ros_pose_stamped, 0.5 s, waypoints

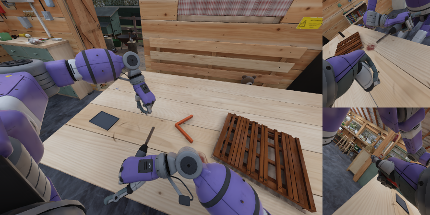R 174 202 89, -34 48 -81, -55 60 58, 0, tips 66 95 80, 21 33 66, 5 32 67, -11 32 65. L 412 328 131, -13 13 -98, 1 99 13, 0, tips 18 -41 105, 19 -53 107, 7 -45 63, -10 -43 56. Base. Head 36 43. Camera 171 49 498, 59 43 -68, 58 -81 0
right_pose: {position: {x: 0.1741, y: 0.2020, z: 0.0894}, orientation: {x: 0.332, y: -0.892, z: -0.297, w: 0.078}}
right_gripper: {position: 0.0000}
right_thumb: {thumb_x: 0.0658, thumb_y: 0.0945, thumb_z: 0.0798}
right_index: {index_x: 0.0213, index_y: 0.0327, index_z: 0.0664}
right_middle: {middle_x: 0.0048, middle_y: 0.0323, middle_z: 0.0673}
right_ring: {ring_x: -0.0115, ring_y: 0.0320, ring_z: 0.0653}
left_pose: {position: {x: 0.4122, y: 0.3279, z: 0.1310}, orientation: {x: -0.003, y: -0.996, z: -0.064, w: 0.065}}
left_gripper: {position: 0.0000}
left_thumb: {thumb_x: 0.0180, thumb_y: -0.0408, thumb_z: 0.1052}
left_index: {index_x: 0.0190, index_y: -0.0534, index_z: 0.1070}
left_middle: {middle_x: 0.0066, middle_y: -0.0450, middle_z: 0.0627}
left_ring: {ring_x: -0.0104, ring_y: -0.0431, ring_z: 0.0556}
base: {forward: 0.0000, left: 0.0000, turn_left: 0.000}
head: {pan: 0.624, tilt: 0.752}

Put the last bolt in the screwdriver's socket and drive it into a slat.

right_pose: {position: {x: 0.1740, y: 0.2019, z: 0.0900}, orientation: {x: 0.333, y: -0.892, z: -0.296, w: 0.076}}
right_thumb: {thumb_x: 0.0636, thumb_y: 0.0962, thumb_z: 0.0794}
right_index: {index_x: 0.0214, index_y: 0.0336, index_z: 0.0631}
right_middle: {middle_x: 0.0050, middle_y: 0.0352, middle_z: 0.0592}
right_ring: {ring_x: -0.0119, ring_y: 0.0358, ring_z: 0.0582}
left_pose: {position: {x: 0.4444, y: 0.2655, z: 0.1546}, orientation: {x: 0.129, y: -0.984, z: -0.101, w: 0.063}}
left_thumb: {thumb_x: 0.0188, thumb_y: -0.0453, thumb_z: 0.1025}
left_index: {index_x: 0.0198, index_y: -0.0487, index_z: 0.1043}
left_ring: {ring_x: -0.0104, ring_y: -0.0432, ring_z: 0.0556}
base: {forward: 0.0001, left: 0.0000, turn_left: 0.000}
